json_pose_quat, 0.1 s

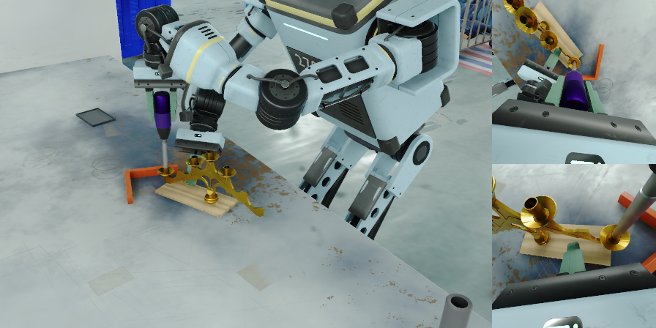R 504 10 786, 52 48 -71, 67 -74 0, 0. L 546 -34 950, 2 0 -100, 87 -50 2, 36. Base. Camera 1000 1012 1442, -48 -73 -48, -84 54 1
{"right": {"position": [0.504, 0.010, 0.786], "rotation": [0.140, -0.861, -0.333, -0.357], "gripper": 0.000}, "left": {"position": [0.546, -0.034, 0.950], "rotation": [0.005, 0.865, 0.501, 0.008], "gripper": 0.036}, "base": [0.000, 0.000, 0.000]}

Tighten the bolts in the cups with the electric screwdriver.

{"right": {"position": [0.504, 0.011, 0.786], "rotation": [0.141, -0.861, -0.333, -0.357]}, "left": {"rotation": [-0.001, 0.865, 0.501, 0.002], "gripper": 0.000}}
